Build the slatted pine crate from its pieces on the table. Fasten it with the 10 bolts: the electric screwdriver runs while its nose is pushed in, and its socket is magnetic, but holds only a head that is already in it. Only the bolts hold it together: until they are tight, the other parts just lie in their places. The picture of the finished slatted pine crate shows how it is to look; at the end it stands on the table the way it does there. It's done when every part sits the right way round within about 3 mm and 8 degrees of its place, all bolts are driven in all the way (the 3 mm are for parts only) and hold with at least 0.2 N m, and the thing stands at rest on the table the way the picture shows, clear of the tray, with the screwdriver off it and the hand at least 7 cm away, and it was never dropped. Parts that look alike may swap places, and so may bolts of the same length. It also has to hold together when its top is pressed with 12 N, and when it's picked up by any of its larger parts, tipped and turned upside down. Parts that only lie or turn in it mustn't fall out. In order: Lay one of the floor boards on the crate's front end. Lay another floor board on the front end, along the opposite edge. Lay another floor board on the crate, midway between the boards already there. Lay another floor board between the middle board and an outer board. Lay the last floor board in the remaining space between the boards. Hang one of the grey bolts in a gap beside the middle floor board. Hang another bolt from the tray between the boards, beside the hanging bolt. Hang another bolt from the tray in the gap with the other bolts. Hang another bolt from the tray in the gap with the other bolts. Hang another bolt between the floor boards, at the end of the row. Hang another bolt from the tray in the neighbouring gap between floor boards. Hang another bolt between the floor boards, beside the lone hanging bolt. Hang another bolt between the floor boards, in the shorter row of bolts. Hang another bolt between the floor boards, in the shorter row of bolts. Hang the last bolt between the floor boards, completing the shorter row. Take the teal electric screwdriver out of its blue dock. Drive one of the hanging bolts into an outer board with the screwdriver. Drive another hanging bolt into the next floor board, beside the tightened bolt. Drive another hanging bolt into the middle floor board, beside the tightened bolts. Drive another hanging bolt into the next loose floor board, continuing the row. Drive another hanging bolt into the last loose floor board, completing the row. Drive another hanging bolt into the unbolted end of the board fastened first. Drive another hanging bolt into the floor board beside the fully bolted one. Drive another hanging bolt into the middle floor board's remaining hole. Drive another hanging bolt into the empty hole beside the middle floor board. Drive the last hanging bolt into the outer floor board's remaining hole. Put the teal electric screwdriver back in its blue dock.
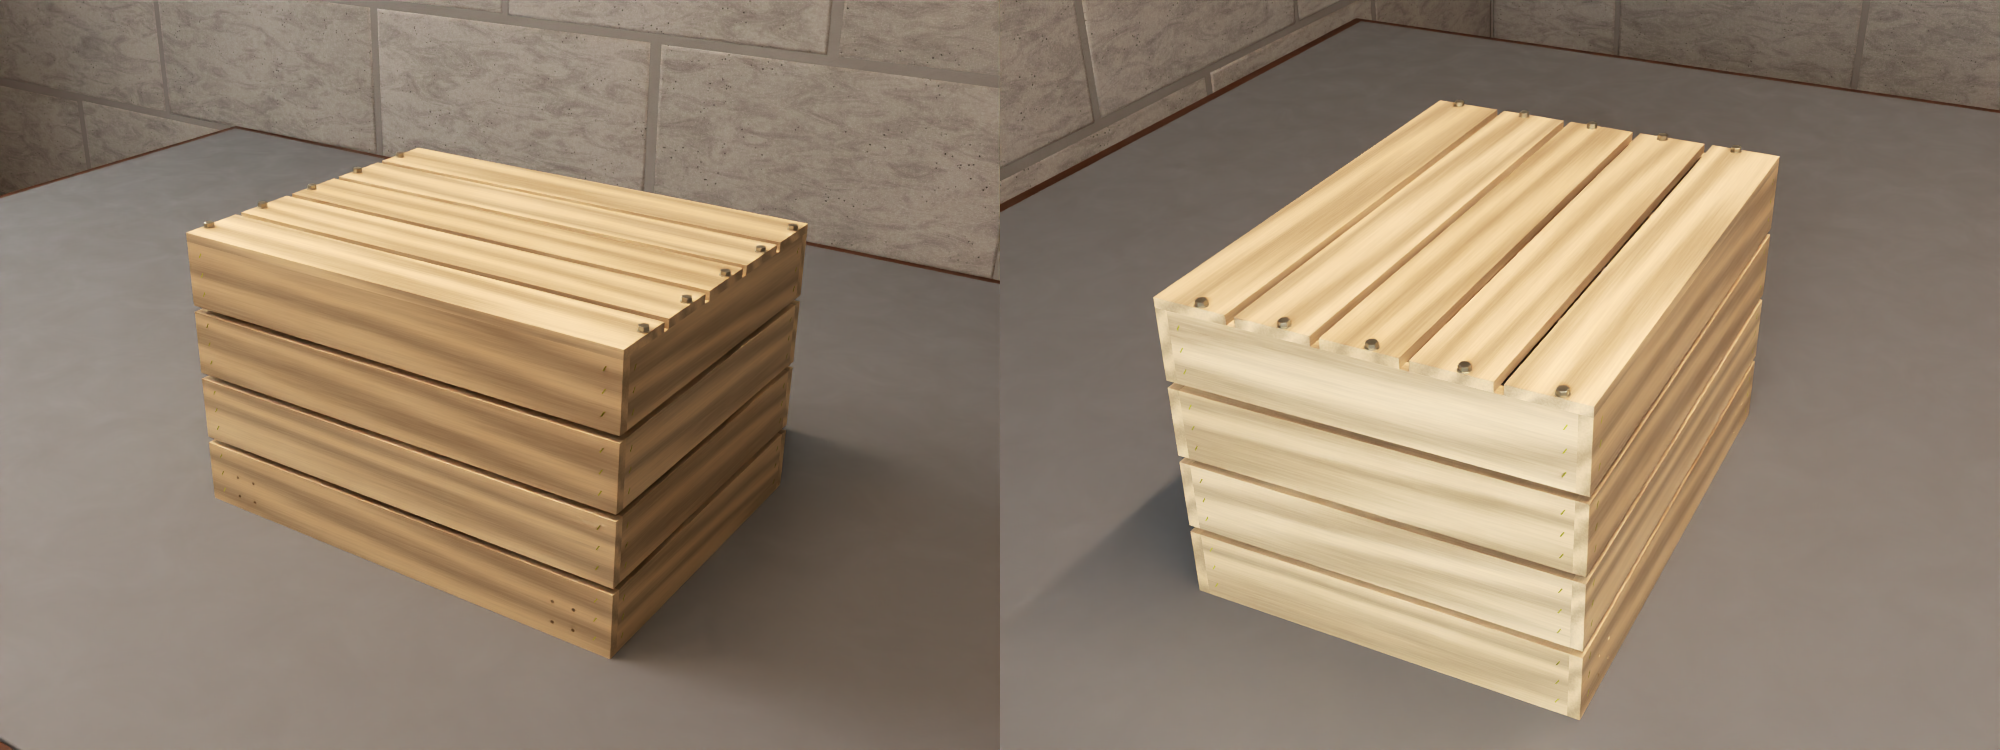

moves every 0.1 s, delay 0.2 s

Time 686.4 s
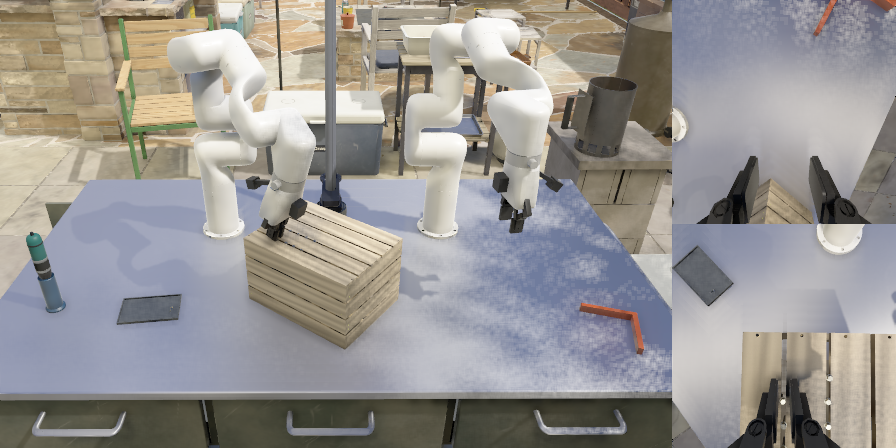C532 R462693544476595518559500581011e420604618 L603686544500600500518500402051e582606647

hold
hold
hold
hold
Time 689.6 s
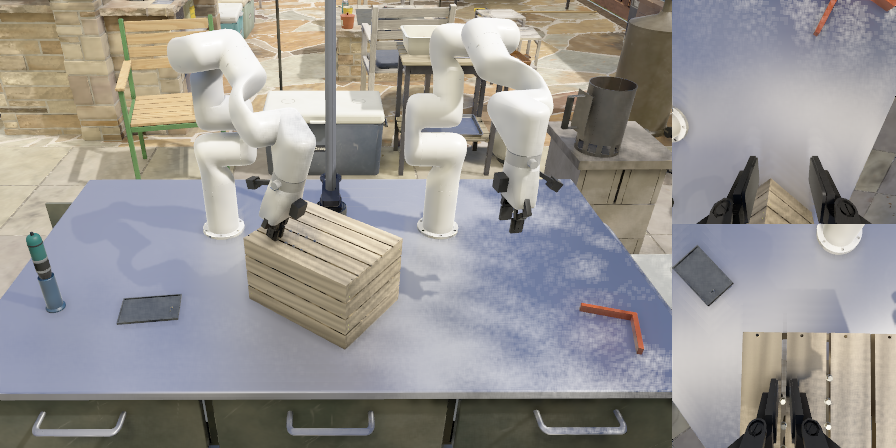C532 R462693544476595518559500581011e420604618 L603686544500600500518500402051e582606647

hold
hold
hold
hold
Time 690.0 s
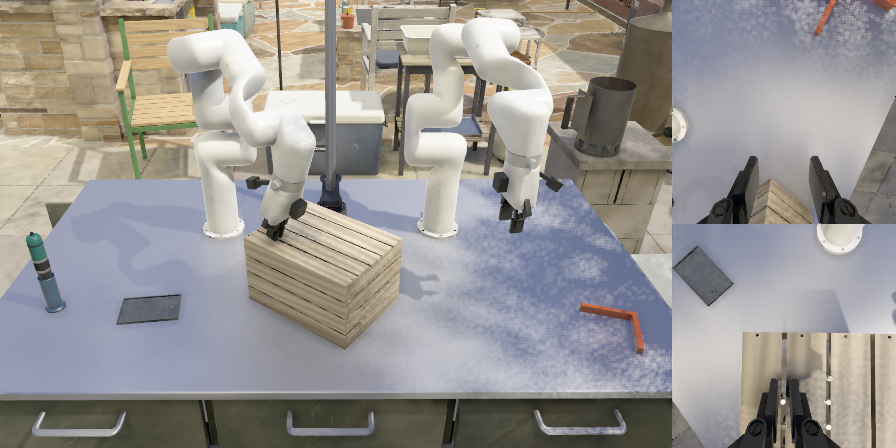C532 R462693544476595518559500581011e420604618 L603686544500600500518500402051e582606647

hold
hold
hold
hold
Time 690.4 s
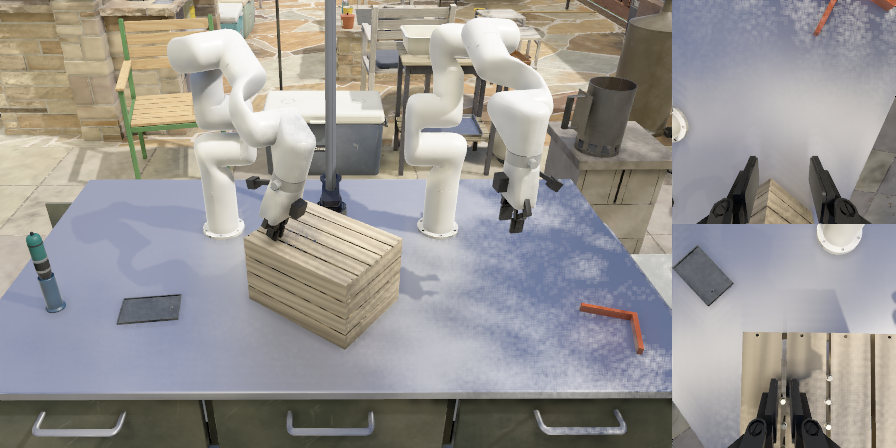C532 R462693544476595518559500581011e420604618 L603686544500600500518500402051e582606647

hold
hold
hold
hold
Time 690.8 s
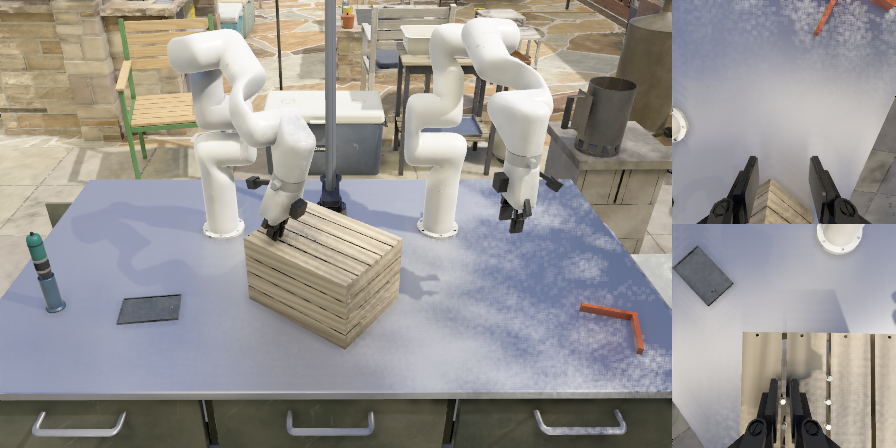C532 R462693544476595518559500581011e420604618 L603686544500600500518500402051e582606647

hold
hold
hold
hold
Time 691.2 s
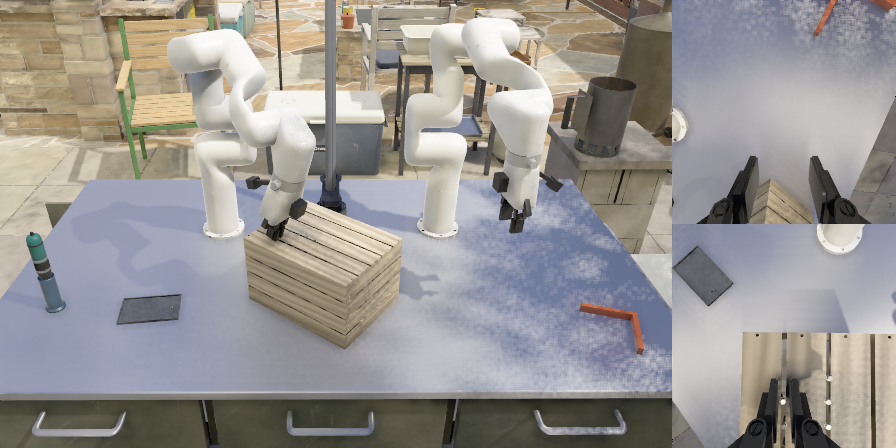C532 R462693544476595518559500581011e420604618 L603686544500600500518500402051e582606647

hold
hold
hold
hold
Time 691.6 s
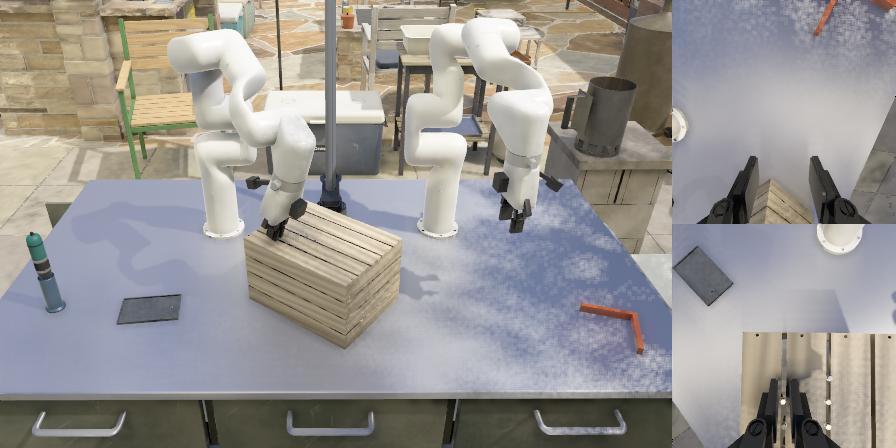C532 R462693544476595518559500581011e420604618 L603686544500600500518500402051e582606647

hold
hold
hold
hold
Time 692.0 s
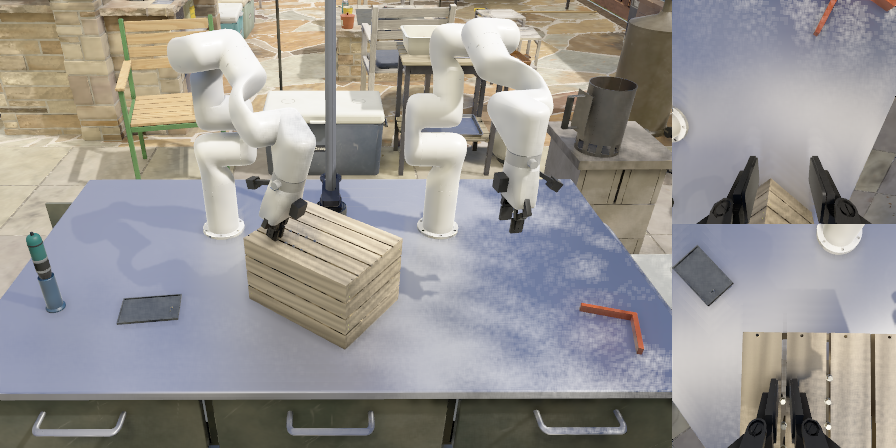C532 R462693544476595518559500581011e420604618 L603686544500600500518500402051e582606647

hold
hold
hold
hold
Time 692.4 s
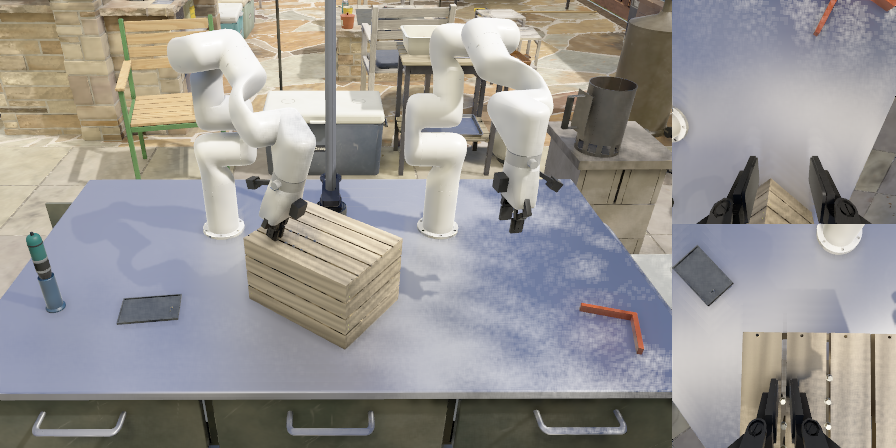C532 R462693544476595518559500581011e420604618 L603686544500600500518500402051e582606647

hold
hold
R500497500
R500492500
R498480499500499499509
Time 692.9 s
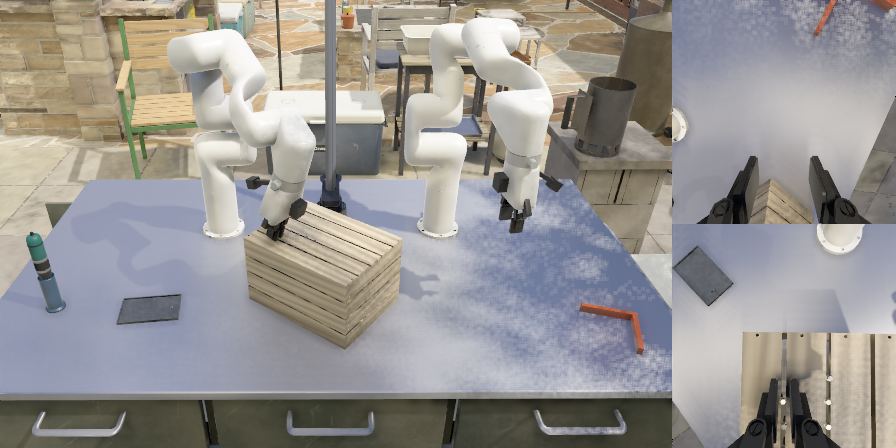C532 R462693544476595518559500581011e420604618 L603686544500600500518500402051e582606647

R493467497499497498500
R480467495499495496500
R463479493499494495500
R451499492499494495500
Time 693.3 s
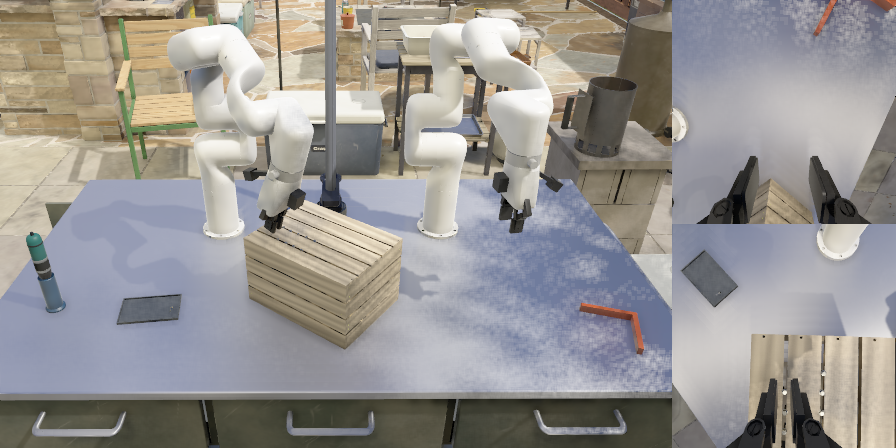C532 R461685544476596517557500582017e420604621 L603686544500600500518500402051e582606647

R451513492499494495500
R452524493498494496500
R455530495498494496500
R456534494498493495500
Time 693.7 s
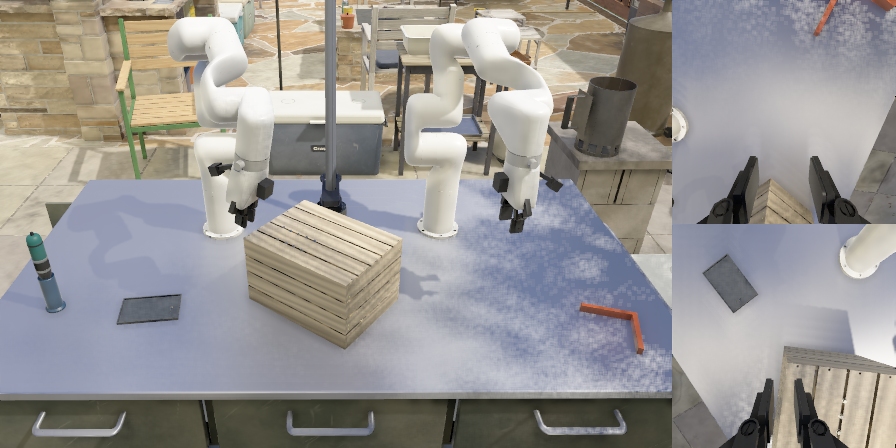C532 R443682541482598513549497587020e418603631 L604686544500600500518500402051e582606647

R455538493498493495500
R459539493497493496500
R461538494497494496500
R464536495497494496500
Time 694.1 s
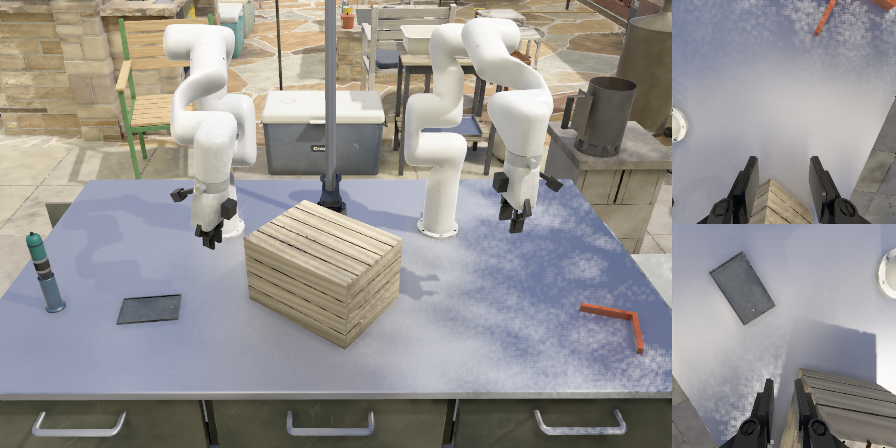C532 R423697538488599510540496592020e416603633 L603686544500600500518500402051e582606647

R465538494496493496500
R466543495496493496500
R467546494497494496500
R471544495497494496500
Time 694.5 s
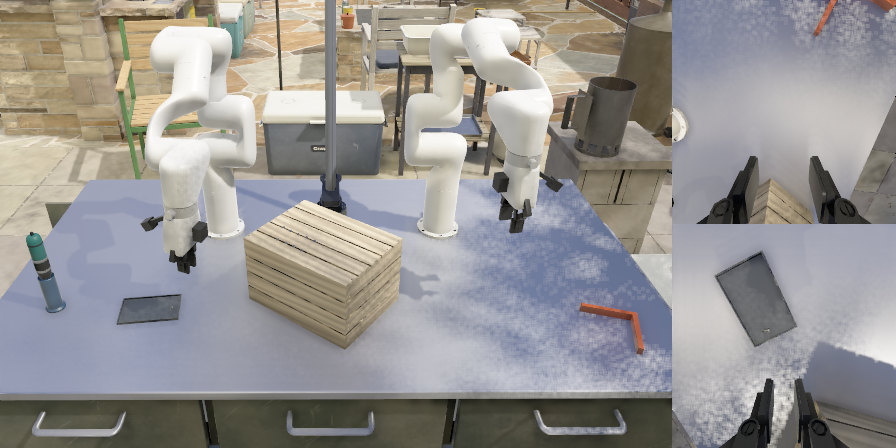C532 R407713536494600505530497595020e414603627 L603686544500600500518500402051e582606647

R477540496497495497500
R485531498497497498500
R494518498
R498508498
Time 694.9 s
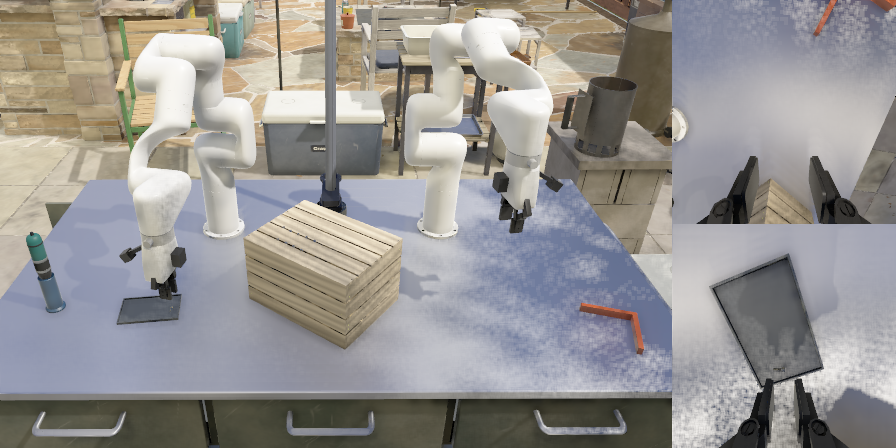C532 R394732534500600501522499598020e410605613 L603686544500600500518500402051e582606647

R500503499
hold
hold
hold
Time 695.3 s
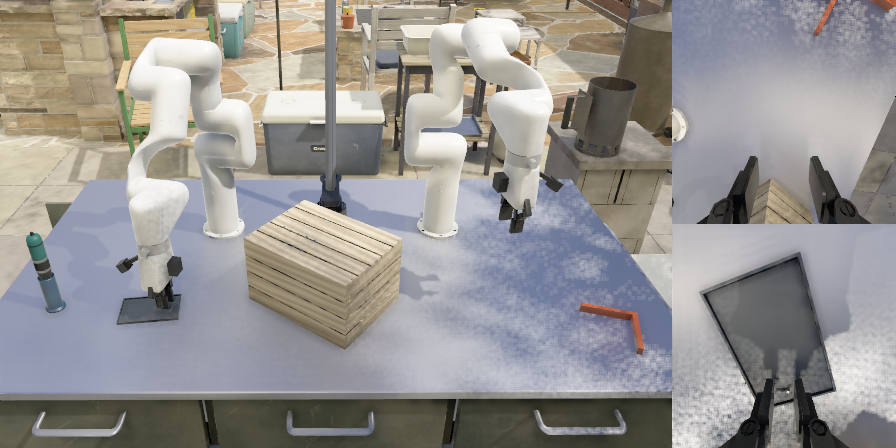C532 R392737533500600500521500598020e409606609 L603686544500600500518500402051e582606647

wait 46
R500502500
R500505500
R500507499
R500507499
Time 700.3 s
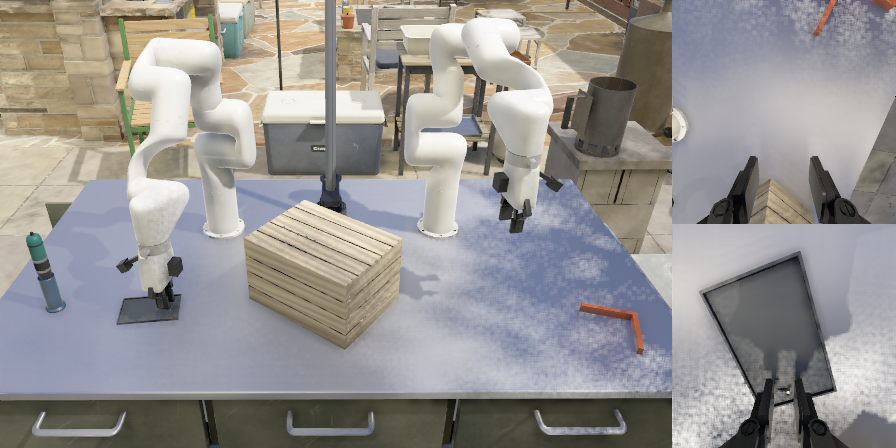C532 R392737533500600500521500598020e409606608 L603686544500600500518500402051e582606647

R500506499
R500504500
R499503499
R499502499
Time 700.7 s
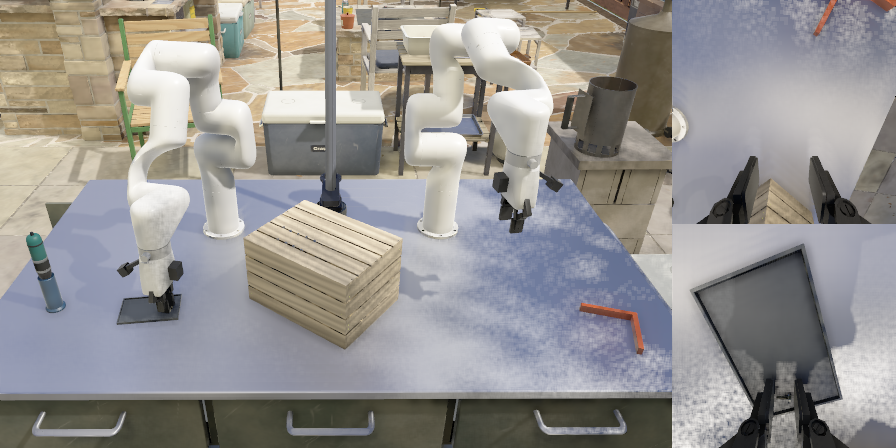C532 R392740533500600500521500598020e408607606 L603686544500600500518500402051e582606647

hold
R500502500500500500492
hold
hold
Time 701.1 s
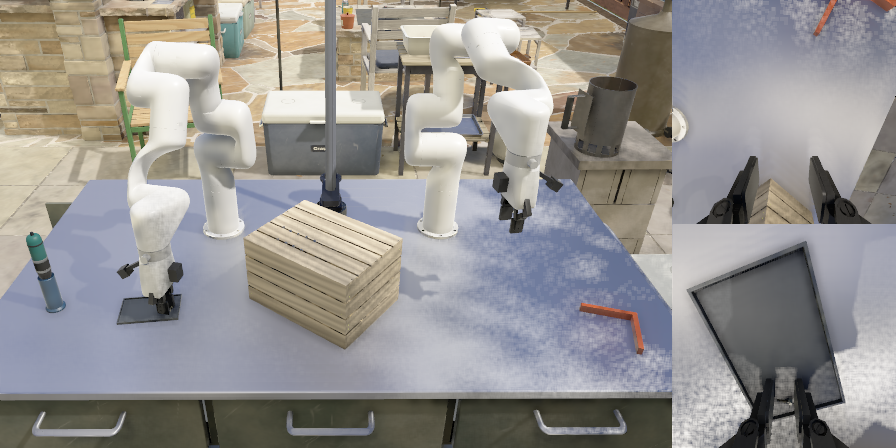C532 R392741533500600500521500598020e408607605 L603686544500600500518500402051e582606647

hold
hold
hold
hold
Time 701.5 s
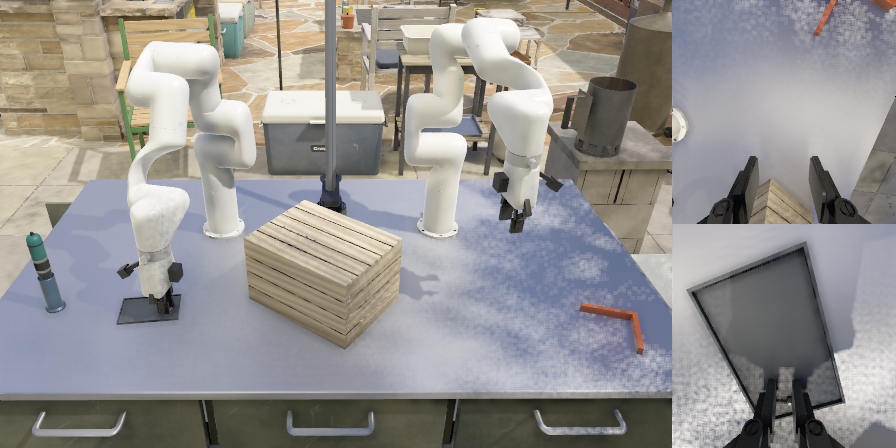C532 R392741533500600500521500598016e408607605 L603686544500600500518500402051e582606647

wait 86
R500501500
R500495500
R501487501500499500500
R506473501500494500500
R512464503500488500500
R519457503500485500500
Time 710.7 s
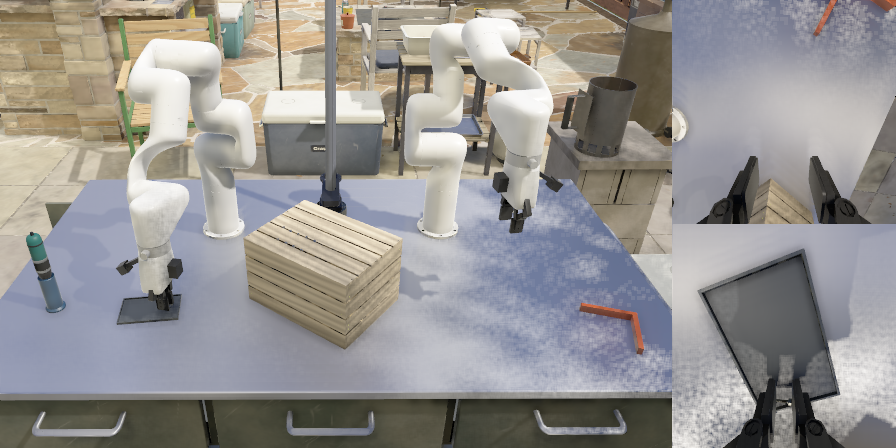C532 R392737533500600500519500598016e409607607 L603686544500600500518500402051e582606647

R525457505501484500500
R529458504501483500500
R532460504501482500500
R532462506501483500500
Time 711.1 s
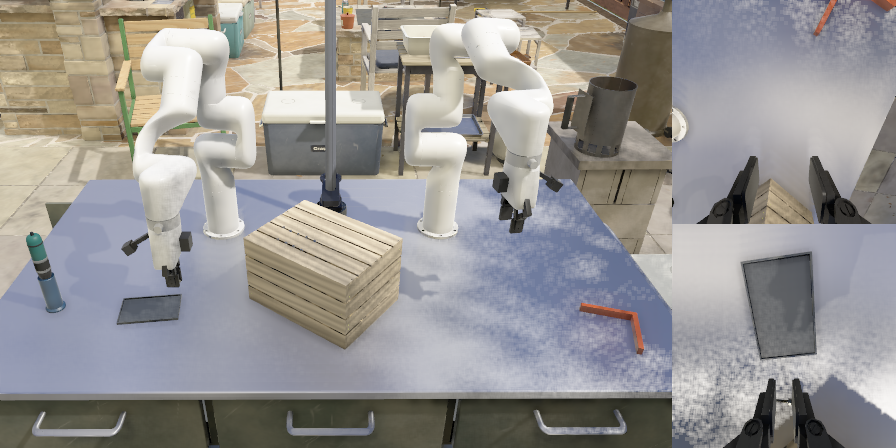C532 R401719535500600499496501600016e412603623 L603686544500600500518500402051e582606647

R534464508501483500500
R537464508501483500500e505503523
R539466508501483500500
R541468508501483499500
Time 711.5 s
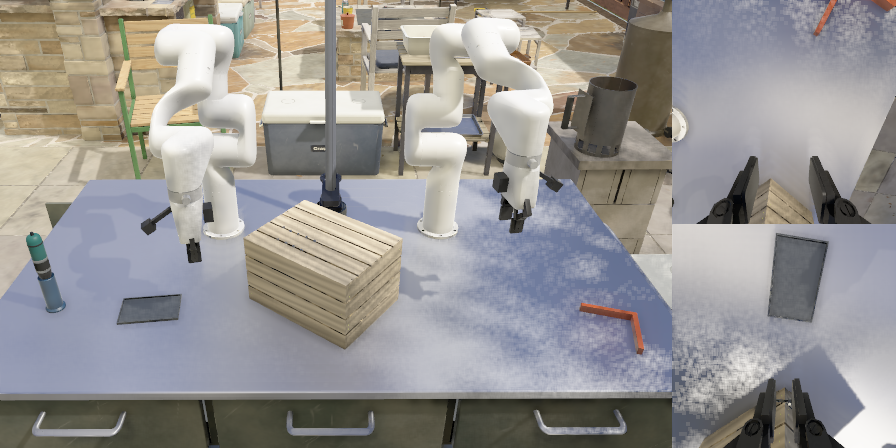C532 R416702537499600499471501596015e415604637 L603686544500600500518500402051e582606647

R542472508501483499500
R541476509501483500500
R543479511501483500500
R547483512500483500500
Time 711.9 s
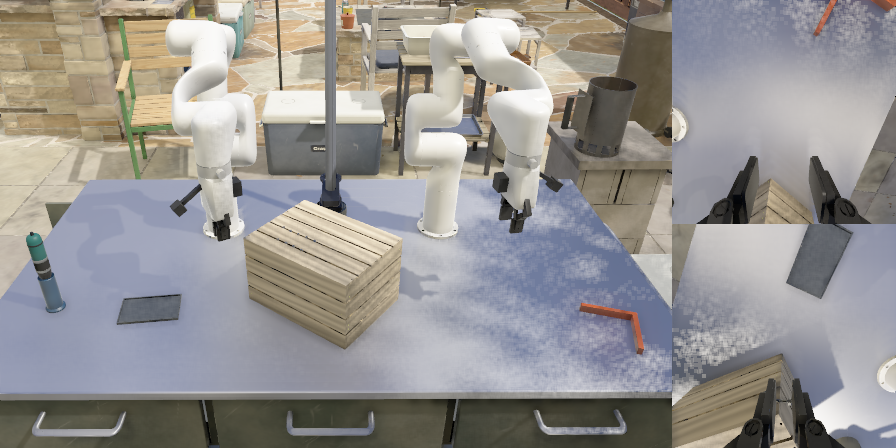C532 R433689541500600499447500585015e415605644 L603686544500600500518500402051e582606647

R546492512500484500500
R536507508501486500500
R521520503501488499500
R509519500
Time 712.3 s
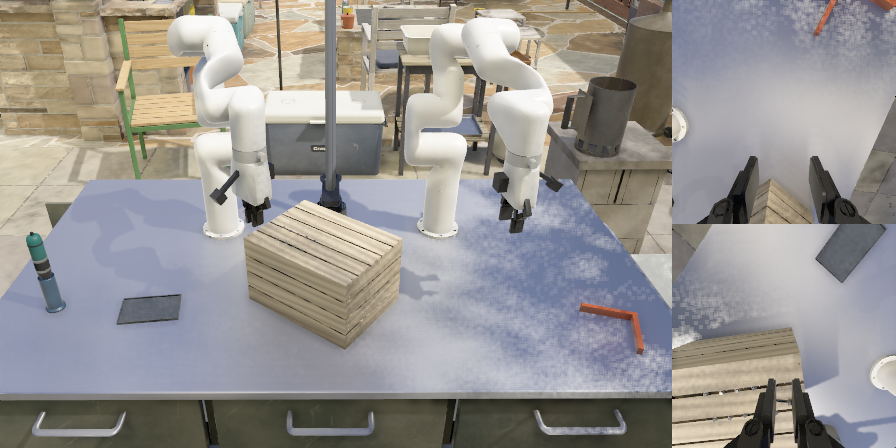C532 R453684546499600499428500569015e414605645 L603686544500600500518500402051e582606647

R502510499
R500504499
R499503500500500500500
hold
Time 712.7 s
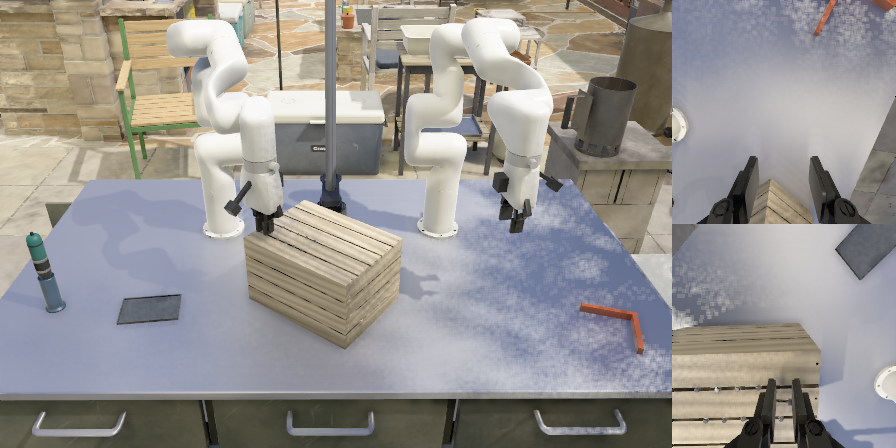C532 R456690546500600500423500564015e415604641 L603686544500600500518500402051e582606647

hold
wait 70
R501503500
R501506500
R501508500
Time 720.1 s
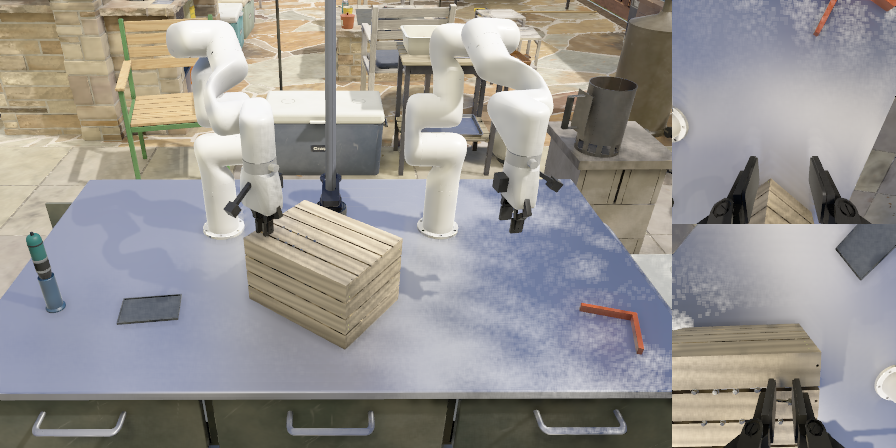C532 R456691546500600500423500563015e415604641 L603686544500600500518500402051e582606647

R500506499
R500504499
hold
R500501500
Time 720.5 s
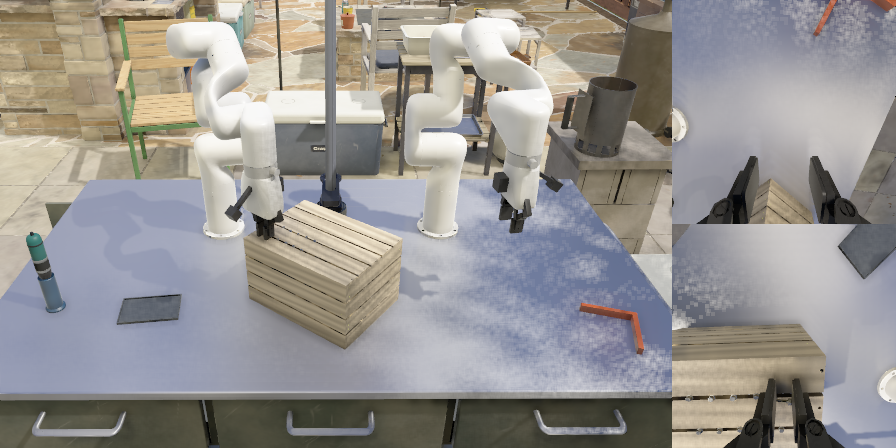C532 R456693545500600500423500563015e415604640 L603686544500600500518500402051e582606647

R500501500500500500514
R500500500500500500505
hold
hold
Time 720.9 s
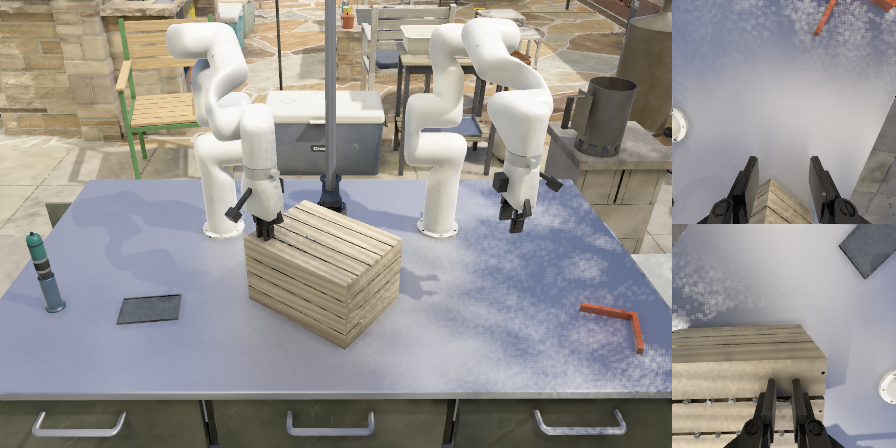C532 R456694545500600500423500563017e415604640 L603686544500600500518500402051e582606647

hold
hold
hold
hold
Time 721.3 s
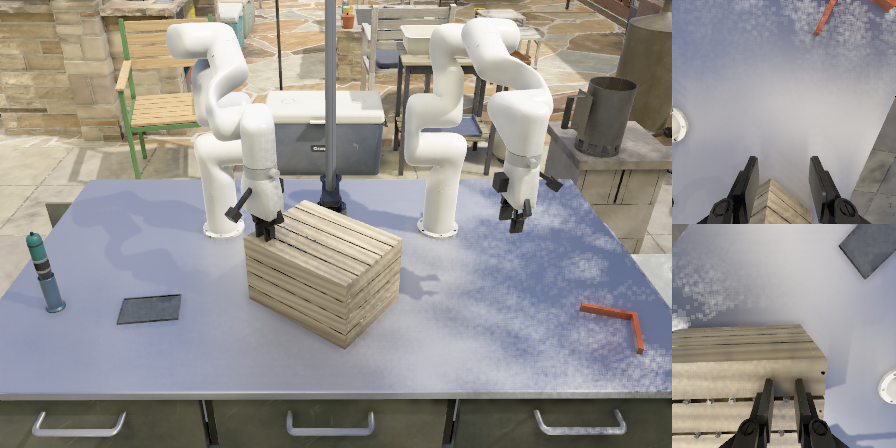C532 R456694545500600500423500563021e415604640 L603686544500600500518500402051e582606647

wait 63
R500498500
R499492500
R493486499499500501540
R479483498498500502540
R464484499498501502540
R454487499497501503534e499505523
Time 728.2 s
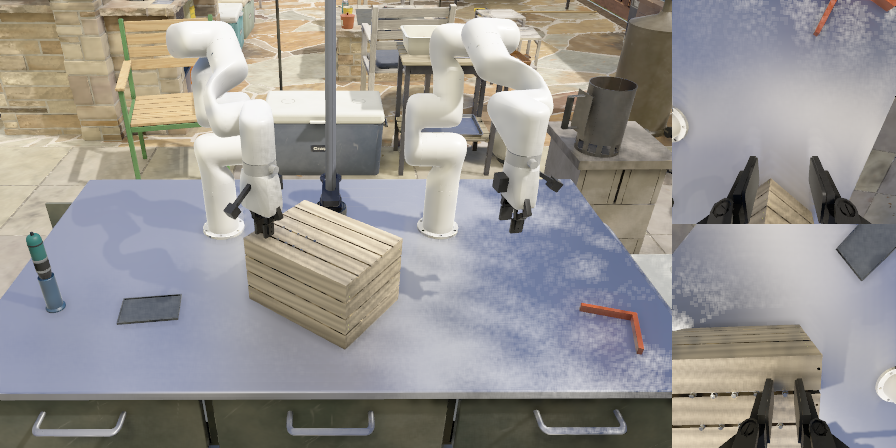C532 R455691545500600499423500563021e414604641 L603686544500600500518500402051e582606647

R450491500497501504500
R449492500497501504500
R448493499497502504500
R445494498496502504500
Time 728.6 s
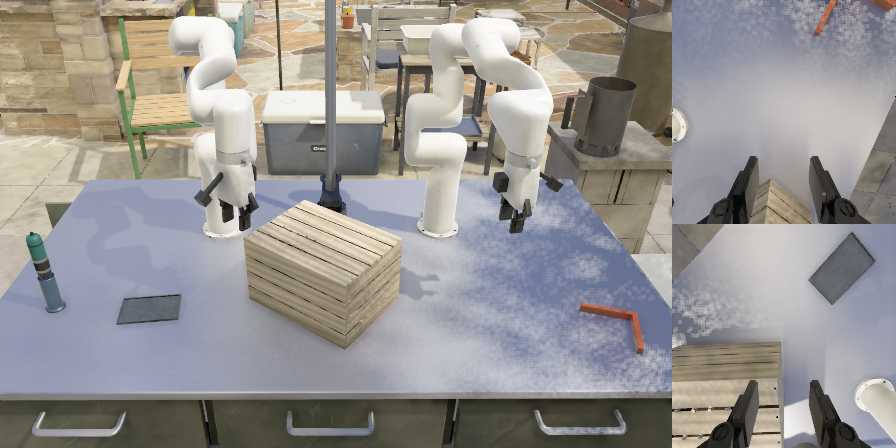C532 R437685545495600495423500564055e414607651 L603686544500600500518500402051e582606647

R445496498496501504500
R447496499496501504500
R447496500497501504500e506504508
R450495500496501504500
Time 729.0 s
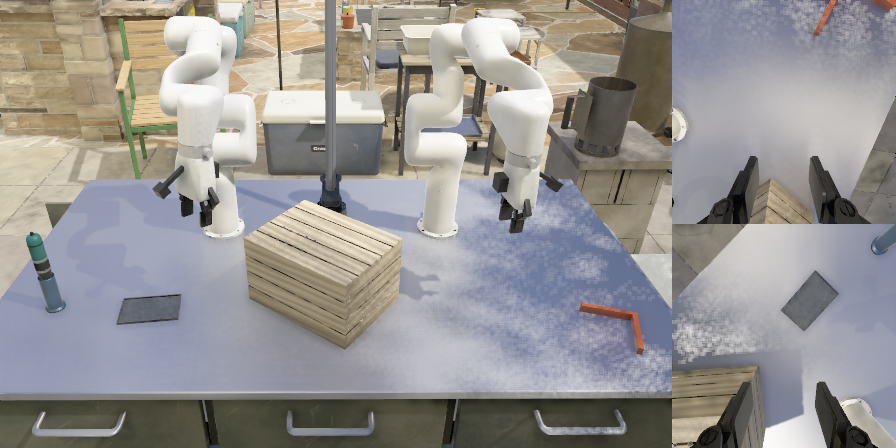C532 R413682544490599489425500566062e413609657 L603686544500600500518500402051e582606647

R448495500496501504500
R448496498496501504500
R446497498496502504500
R448497499496502504500
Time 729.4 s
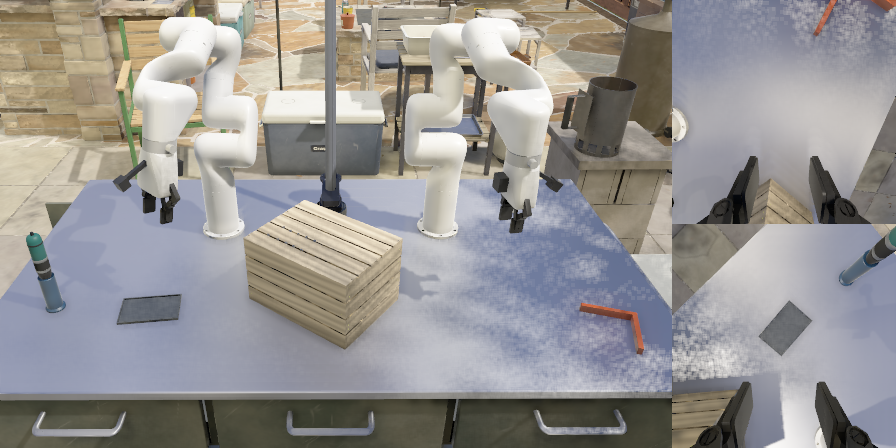C532 R391680545485598484426499567062e415610660 L603686544500600500518500402051e582606647

R449498499496501504500
R447501498496501504500
R446502497496501504500
R447501497496501504500e498494482
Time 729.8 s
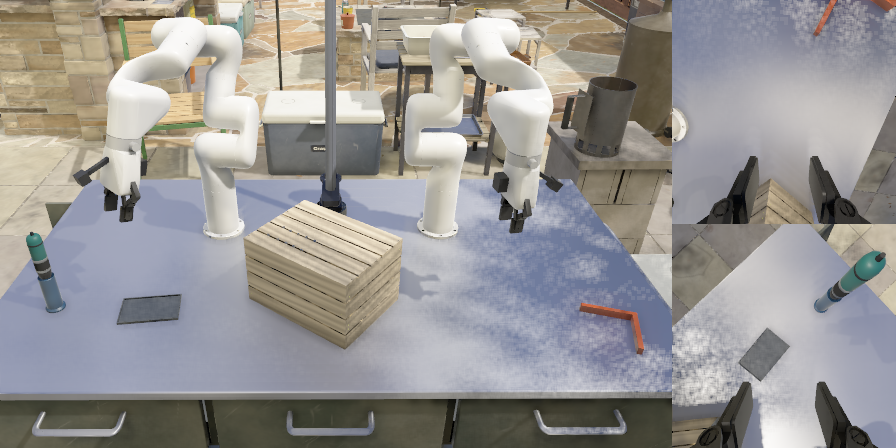C532 R368679545480596480427499568062e415609657 L603686544500600500518500402051e582606647

R447501497495501504500
R449503497495501503500
R453505496496501503500
R461507494496501503500
